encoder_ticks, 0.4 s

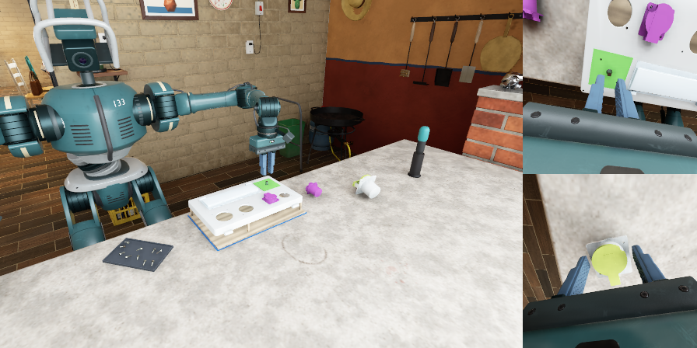R joints 101 64 -105 97 -86 84 -75, 463 -356 63, 0 0 -100, 95 30 0, 65. L joints 101 74 -96 97 -85 93 -157, 437 414 111, 1 -3 -100, -1 -100 3, 18. Torso joints 264. Base. Camera 1171 -115 530, -74 51 -43, 57 82 -1
3193,2775,849,3155,1070,3005,1195,65,3195,2889,957,3157,1079,3106,266,18,264,0,0,2048

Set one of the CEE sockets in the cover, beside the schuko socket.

3192,2778,850,3161,1064,3000,1198,25,3195,2889,957,3157,1079,3106,266,18,264,0,0,2048
